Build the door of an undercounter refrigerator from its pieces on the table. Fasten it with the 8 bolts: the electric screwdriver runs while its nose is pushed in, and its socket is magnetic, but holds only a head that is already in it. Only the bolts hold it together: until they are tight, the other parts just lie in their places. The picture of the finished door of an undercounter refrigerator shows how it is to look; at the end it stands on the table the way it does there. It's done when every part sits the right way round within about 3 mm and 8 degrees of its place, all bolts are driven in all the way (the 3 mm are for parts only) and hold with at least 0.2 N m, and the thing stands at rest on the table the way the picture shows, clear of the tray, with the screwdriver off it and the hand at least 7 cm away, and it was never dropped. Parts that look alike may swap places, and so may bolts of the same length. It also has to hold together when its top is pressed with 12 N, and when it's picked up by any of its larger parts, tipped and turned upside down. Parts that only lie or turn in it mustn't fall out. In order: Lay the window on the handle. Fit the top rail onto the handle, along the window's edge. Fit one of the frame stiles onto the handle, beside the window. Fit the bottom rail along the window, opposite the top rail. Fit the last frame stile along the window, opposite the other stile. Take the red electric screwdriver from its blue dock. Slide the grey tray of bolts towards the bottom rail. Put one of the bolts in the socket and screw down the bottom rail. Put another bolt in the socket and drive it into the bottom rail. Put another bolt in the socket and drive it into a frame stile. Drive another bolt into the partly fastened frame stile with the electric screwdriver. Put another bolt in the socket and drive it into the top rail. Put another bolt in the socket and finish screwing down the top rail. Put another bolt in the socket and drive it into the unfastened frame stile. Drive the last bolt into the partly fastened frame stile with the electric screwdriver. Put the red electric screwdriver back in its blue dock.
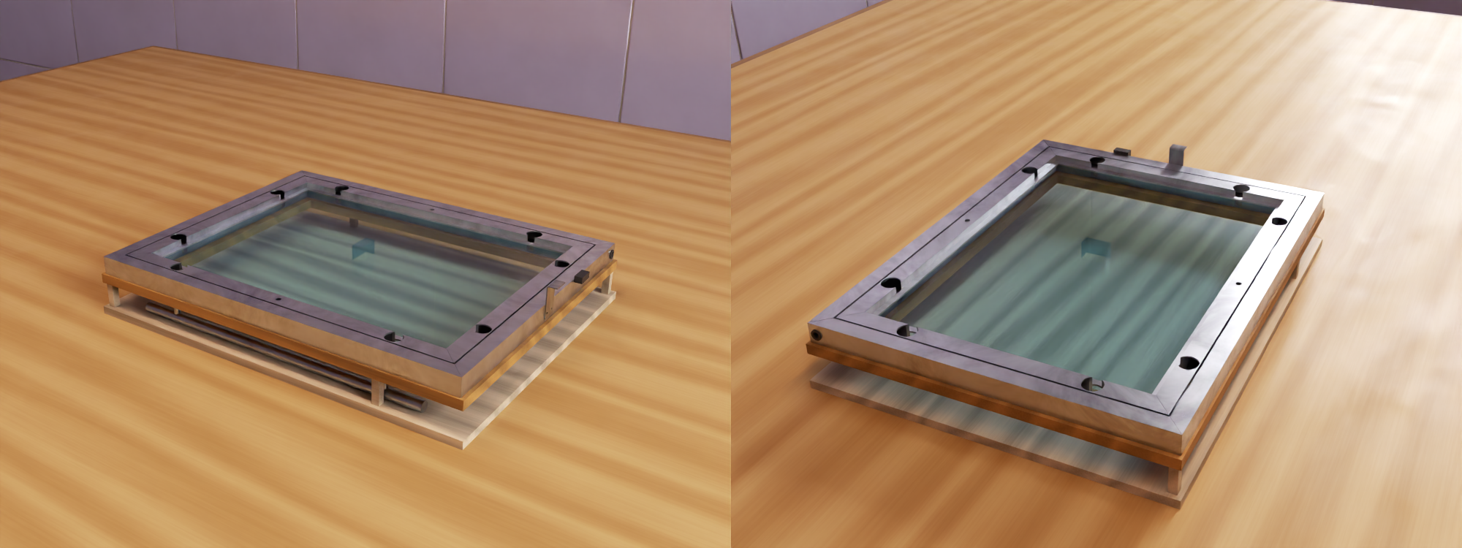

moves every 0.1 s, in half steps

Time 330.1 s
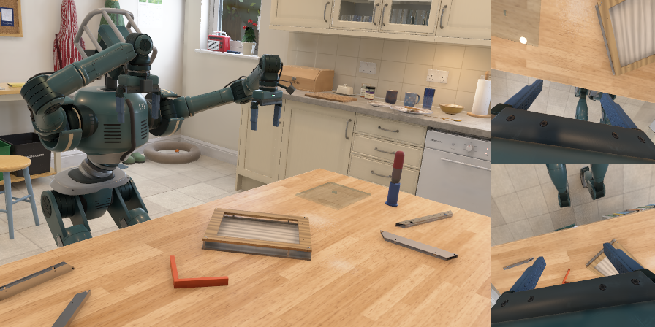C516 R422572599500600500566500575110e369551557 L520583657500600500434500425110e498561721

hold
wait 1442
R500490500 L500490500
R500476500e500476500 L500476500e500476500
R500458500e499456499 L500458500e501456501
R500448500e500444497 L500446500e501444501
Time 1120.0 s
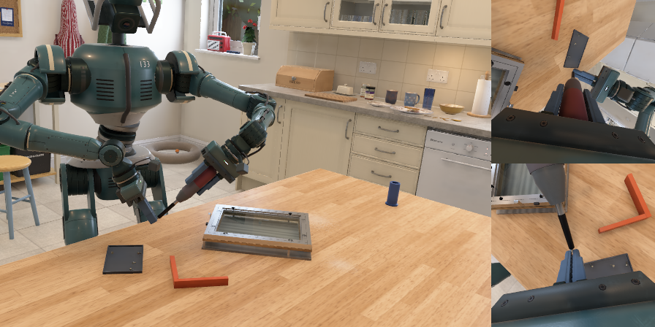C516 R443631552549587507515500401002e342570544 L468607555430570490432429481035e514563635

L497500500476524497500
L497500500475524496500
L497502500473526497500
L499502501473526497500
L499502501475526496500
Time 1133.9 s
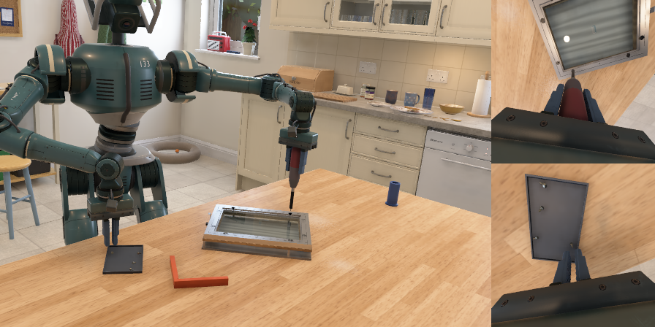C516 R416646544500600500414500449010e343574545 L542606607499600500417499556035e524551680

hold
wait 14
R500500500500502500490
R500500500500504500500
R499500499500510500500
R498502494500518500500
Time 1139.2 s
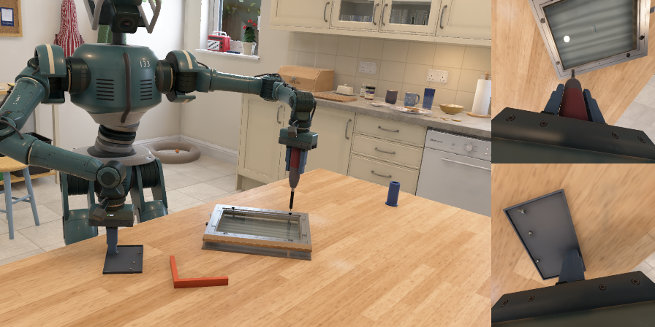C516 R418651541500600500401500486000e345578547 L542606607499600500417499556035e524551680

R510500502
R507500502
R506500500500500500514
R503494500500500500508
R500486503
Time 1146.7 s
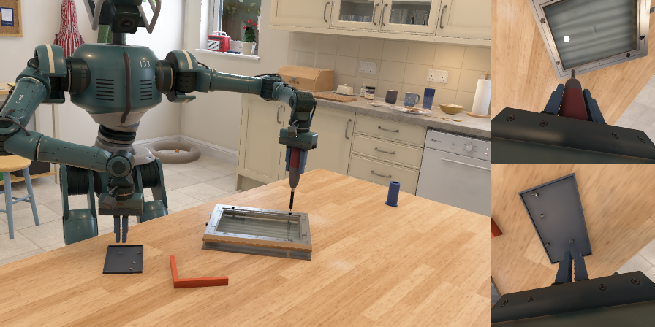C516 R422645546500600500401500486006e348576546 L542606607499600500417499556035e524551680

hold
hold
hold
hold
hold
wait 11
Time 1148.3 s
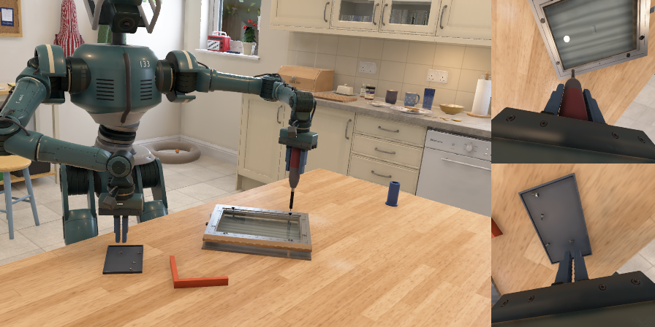C516 R422645546500600500401500486006e348576546 L542606607499600500417499556035e524551680

hold
hold
hold
hold
hold
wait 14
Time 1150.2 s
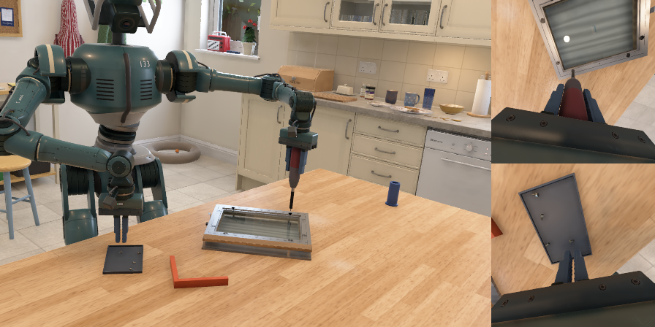C516 R422645546500600500401500486006e348576546 L542606607499600500417499556035e524551680

hold
hold
hold
hold
hold
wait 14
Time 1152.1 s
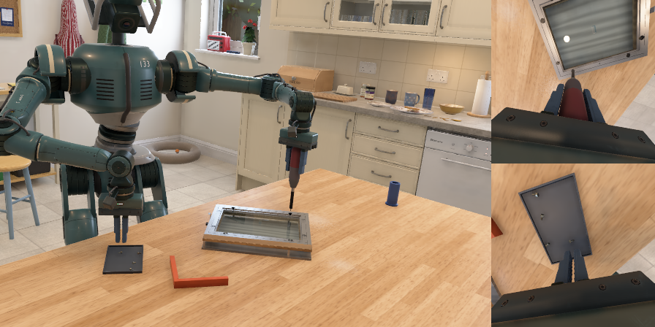C516 R422645546500600500401500486006e348576546 L542606607499600500417499556035e524551680

hold
hold
hold
hold
hold
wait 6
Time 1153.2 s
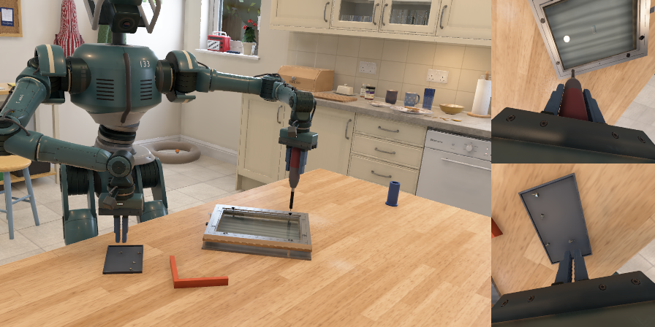C516 R422645546500600500401500486006e348576546 L542606607499600500417499556035e524551680

hold
hold
hold
hold
hold
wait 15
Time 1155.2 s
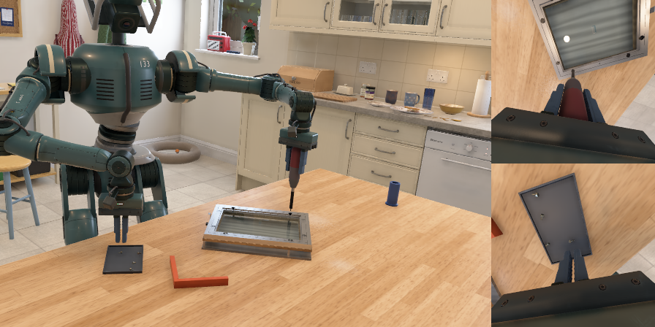C516 R422645546500600500401500486006e348576546 L542606607499600500417499556035e524551680

hold
hold
hold
hold
hold
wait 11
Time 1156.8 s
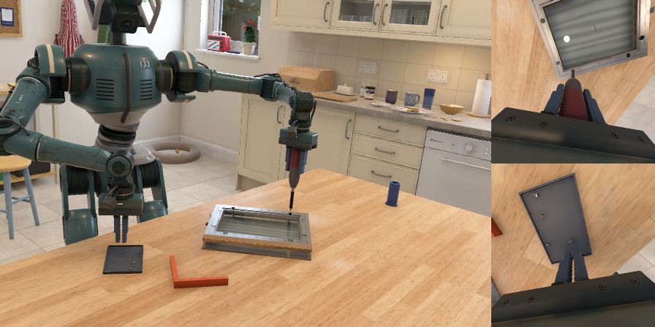C516 R422645546500600500401500486006e348576546 L542606607499600500417499556035e524551680

hold
hold
hold
hold
hold
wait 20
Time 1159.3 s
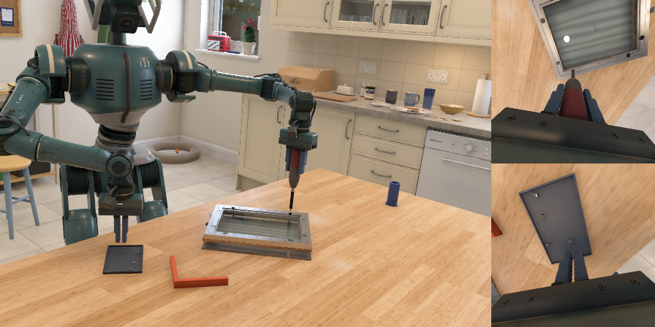C516 R422645546500600500401500486006e348576546 L542606607499600500417499556035e524551680

hold
hold
hold
hold
hold
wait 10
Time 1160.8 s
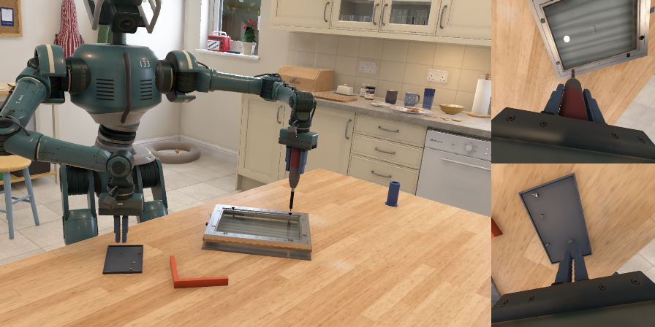C516 R422645546500600500401500486006e348576546 L542606607499600500417499556035e524551680

hold
hold
hold
hold
hold
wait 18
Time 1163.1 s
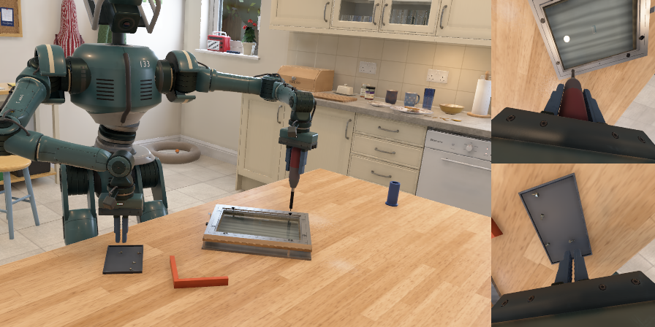C516 R422645546500600500401500486006e348576546 L542606607499600500417499556035e524551680

hold
hold
hold
hold
hold
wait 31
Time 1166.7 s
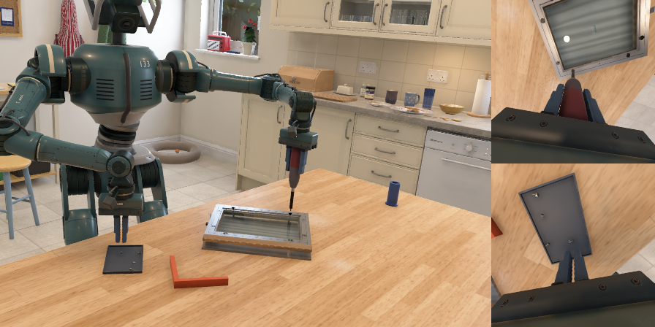C516 R422645546500600500401500486006e348576546 L542606607499600500417499556035e524551680

hold
hold
hold
hold
hold
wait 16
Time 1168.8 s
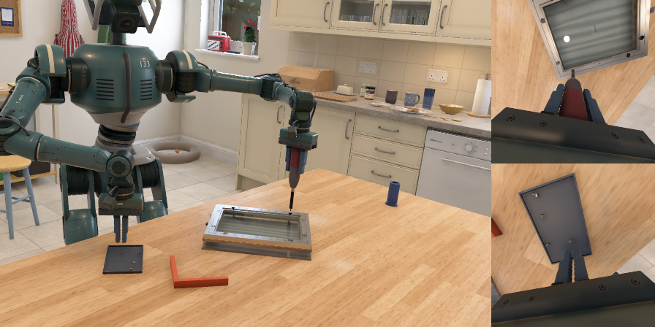C516 R422645546500600500401500486006e348576546 L542606607499600500417499556035e524551680

hold
hold
hold
hold
hold
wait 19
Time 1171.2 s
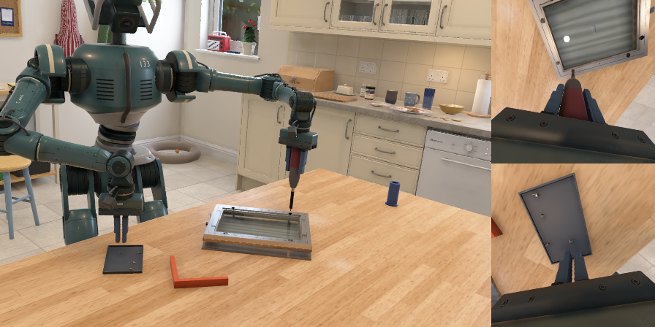C516 R422645546500600500401500486006e348576546 L542606607499600500417499556035e524551680

hold
hold
hold
hold
hold
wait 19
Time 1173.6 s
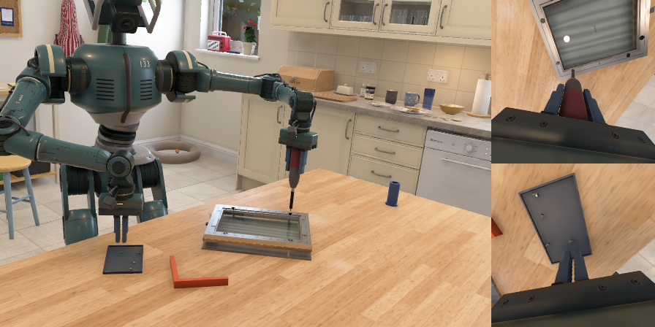C516 R422645546500600500401500486006e348576546 L542606607499600500417499556035e524551680

hold
hold
hold
hold
hold
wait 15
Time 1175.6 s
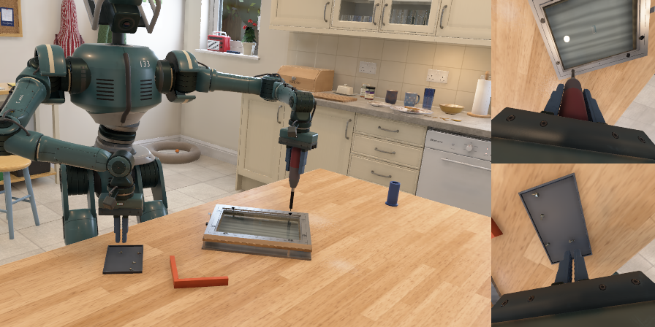C516 R422645546500600500401500486006e348576546 L542606607499600500417499556035e524551680

hold
hold
hold
hold
hold
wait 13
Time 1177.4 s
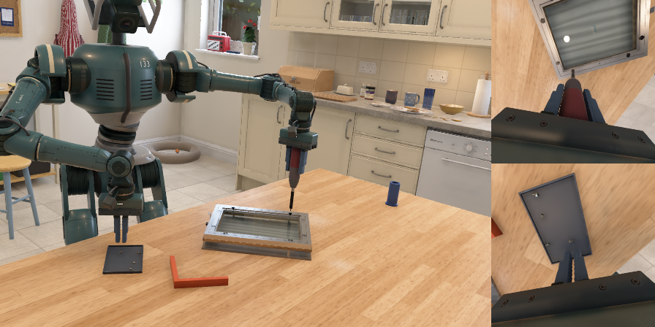C516 R422645546500600500401500486006e348576546 L542606607499600500417499556035e524551680

hold
hold
hold
hold
hold
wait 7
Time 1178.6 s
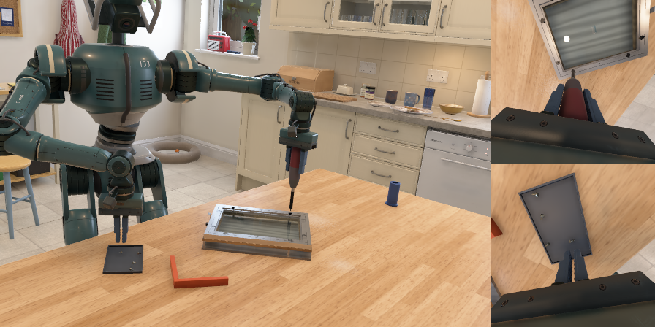C516 R422645546500600500401500486006e348576546 L542606607499600500417499556035e524551680

hold
hold
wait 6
R500498500
R500494500499498499500
R499490499499494499500
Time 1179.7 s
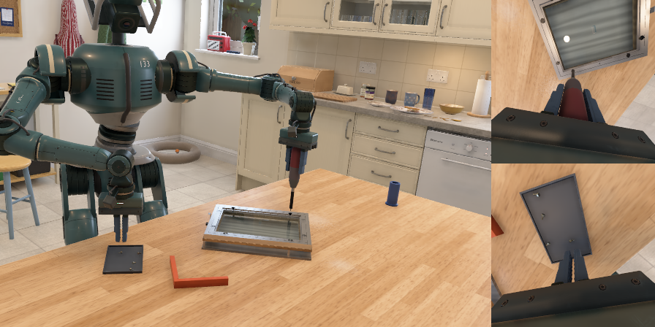C516 R422644547501600500401501485006e348576546 L543606607499600500417499556035e524551680

R499492499500486500500
R500496497500478500500
R500498497500470500500
R497498497500466500500
R496496496500464500500
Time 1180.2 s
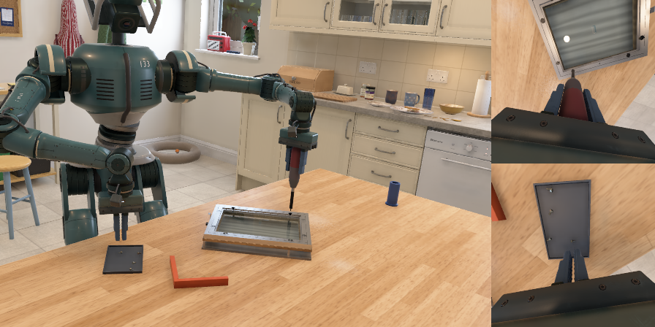C516 R422643546500600500408500462006e348575545 L542606607499600500417499556035e524551680

R497496497500464500500
R497496497500464500500
R497496497500466500500
R499496496500466500500
R500496497500464500500
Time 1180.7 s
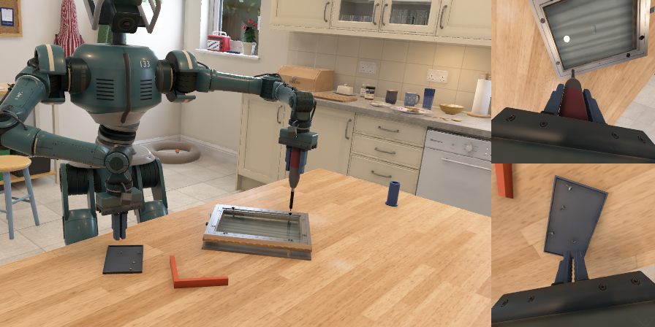C516 R421642545500600500425500434006e347573545 L542606607499600500417499556035e524551680

R499496496500464500500
R499496496500464500500
R497496497500464500500
R497496497500464500500
R497496497500466500500
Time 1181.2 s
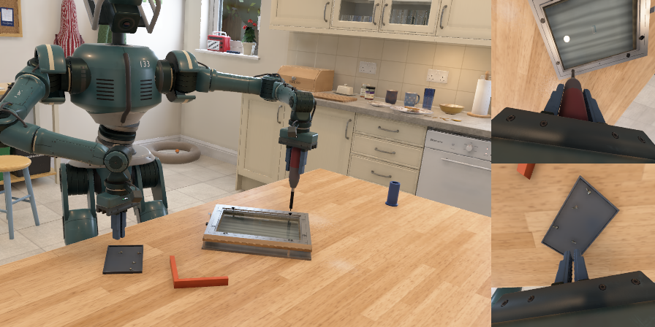C516 R421641544500600500450500413006e347571544 L542606607499600500417499556035e524551680

R499496496500466500500
R499496496500464500500
R499496496500464500500
R497496497500464500500
R497496497500466500500
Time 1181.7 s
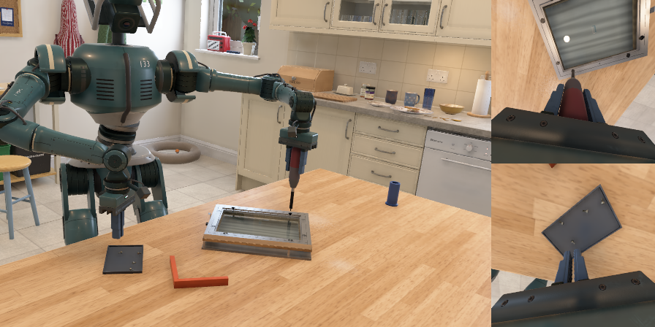C516 R421640543500600500481500402006e347569543 L542606607499600500417499556035e524551680

R497496497500466500500
R499496496500464500500
R499498496500466500500
R499502496500468500500
R499516499500474500500
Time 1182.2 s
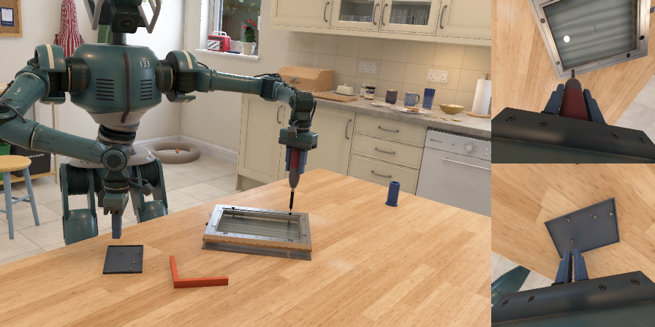C516 R420640542500600500512500401006e347568543 L542606607499600500417499556035e524551680

R500530500500484500500
R499534501500492500500
R499526501
R500514503
hold
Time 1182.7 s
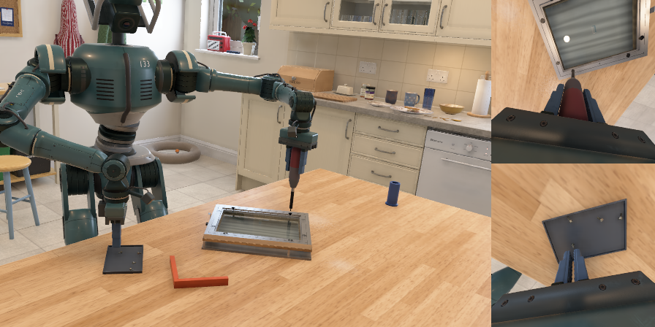C516 R420646542500600500517500401006e348570544 L542606607499600500417499556035e524551680

R500500500
hold
hold
hold
hold
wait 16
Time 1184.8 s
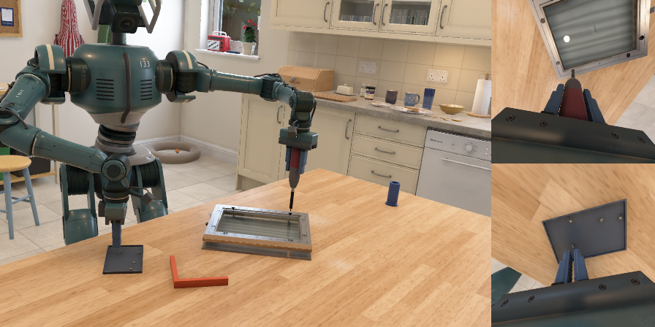C516 R420646542500600500517500401006e348570544 L542606607499600500417499556035e524551680

hold
hold
hold
hold
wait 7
R499504499
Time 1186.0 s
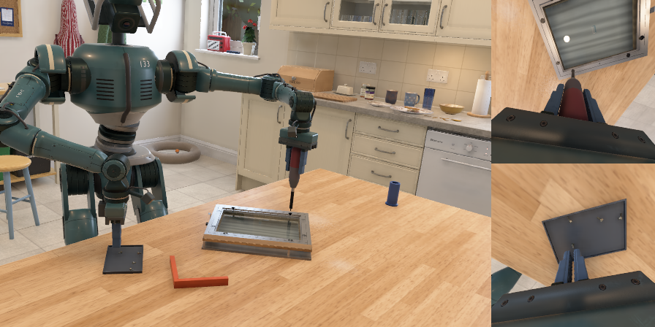C516 R420646542500600500517500401006e348570544 L542606607499600500417499556035e524551680

R500508497
R499510499
R499510499
R499510499501500499500
R499510499
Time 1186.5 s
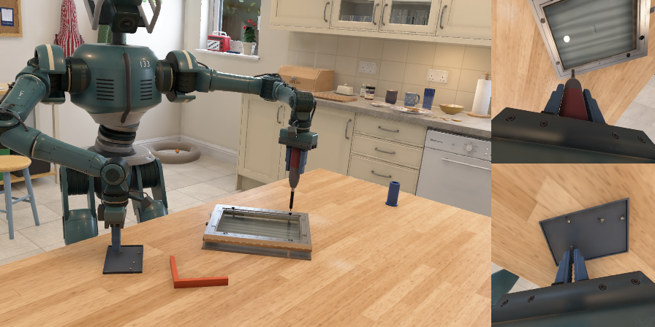C516 R420649542500600501517501401006e348571544 L542606607499600500417499556035e524551680

R499510501
R499510501
R500510500
R501508499
R503508500
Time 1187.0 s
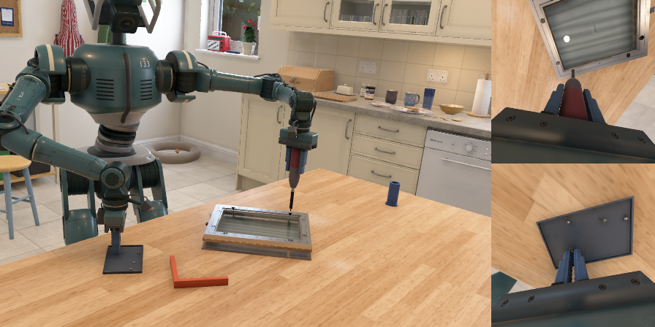C516 R420651542500600501517501401006e348573545 L542606607499600500417499556035e524551680

R503506500
R500504500
R500500500
hold
hold
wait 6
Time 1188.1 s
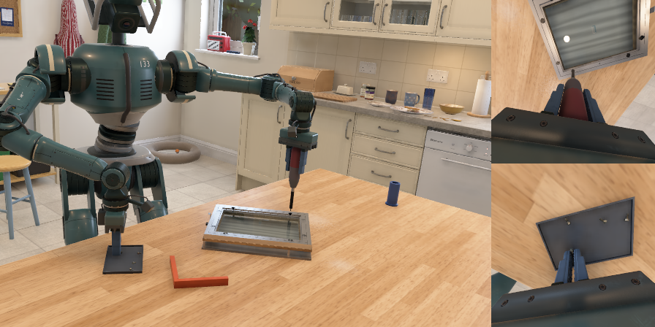C516 R420652542500600501517501401006e349573545 L542606607499600500417499556035e524551680

hold
hold
hold
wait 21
R500500500500500500494
L499504499
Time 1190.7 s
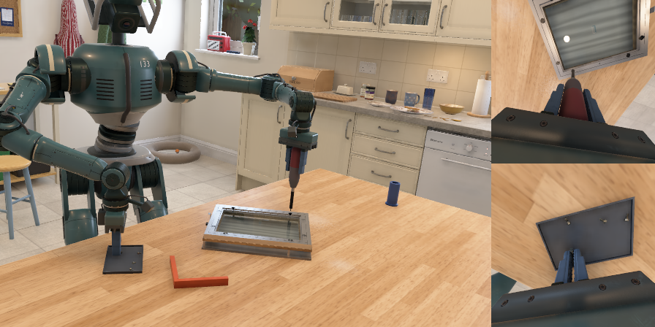C516 R420652542500600501517501401003e349573545 L542606607499600500417499556035e524551680

L499512499
L499514499
L500510500
L500506500
L500506500
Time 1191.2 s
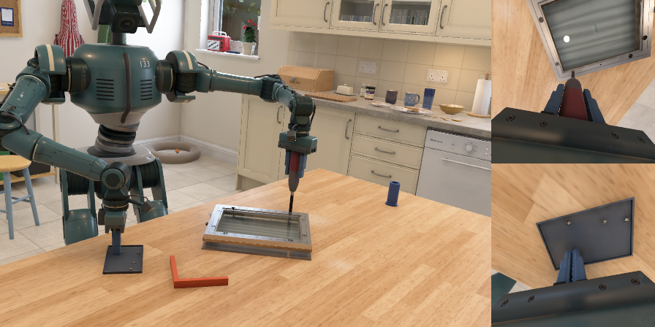C516 R420652542500600501517501401002e349573545 L542609606499600500417499556035e524552680

L500504500
L501504499
L500502500
L500504500
hold
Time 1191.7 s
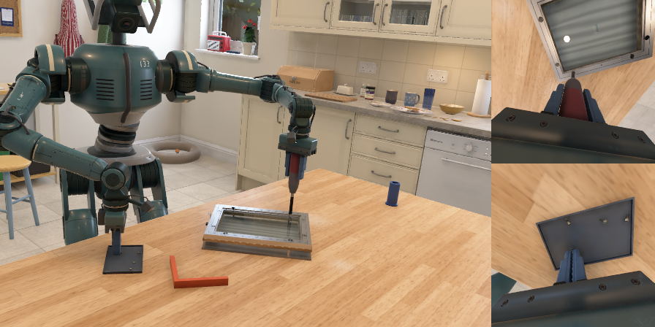C516 R420652542501600501517501401002e349573545 L542610606499600500417499556035e524552679

L501506501
L501508501
hold
L501508501
hold
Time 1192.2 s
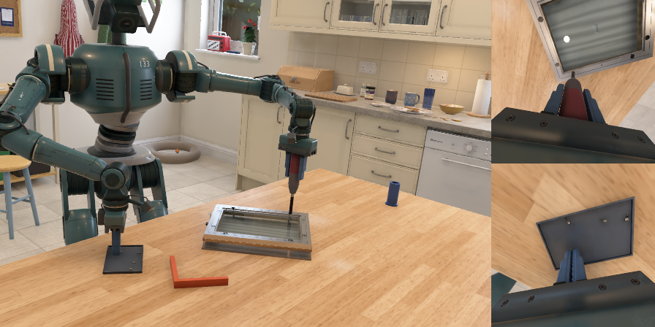C516 R420652542501600501517501401002e349573545 L543611606499600500417499556035e524552679

L501508501
hold
hold
L500498500
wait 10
R500496500
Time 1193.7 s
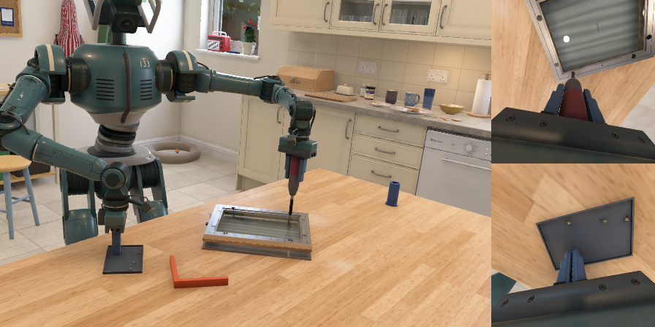C516 R420652542500600501517501401002e349573545 L543612606499600500417499556035e524552679

R500488500
R501476501500500497500 L500500500
R511462506502500493500 L500504500
R522454513504500486500 L499506501
R539458519504502478500 L499508501
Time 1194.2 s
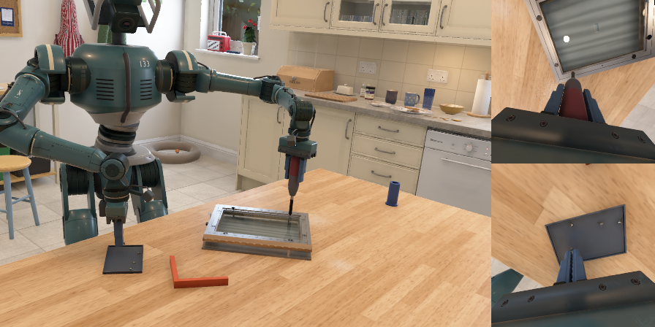C516 R423644543506600502517501401002e347570544 L542613606499600500417499556035e524552679

R550466523506502471500 L500512503
R554470524506502468500
R551470524505502466500 L501510501
R551470524505502466500 L500510500501500499500
R548470521505500469500
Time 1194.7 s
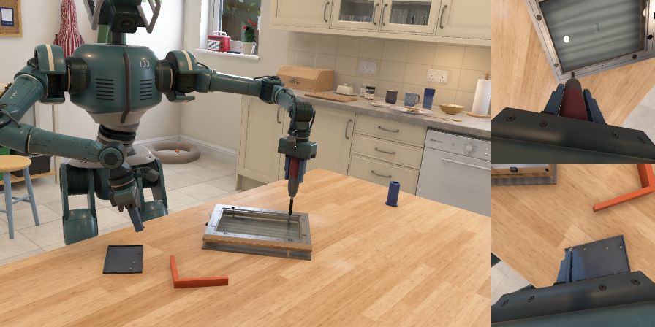C516 R436636549534594506515500401002e343572544 L542613606499600500417499556035e524553679

R544474520505500472500
R535480515504502478500 L501510501
R523488511502502485500
R514492506501500492500 L501510501
hold
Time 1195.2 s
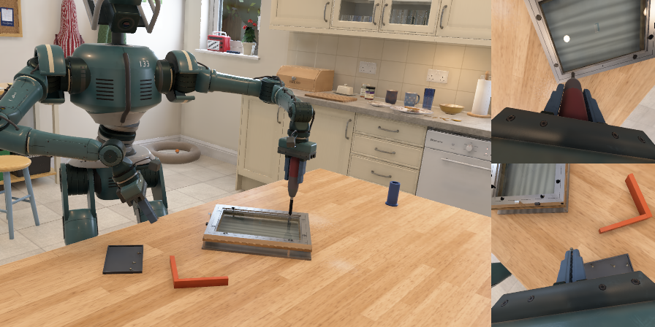C516 R443631553550586508515500401002e342575545 L542614606499600500417499556035e524553679

L501510501
hold
L501510501
L501512501
hold
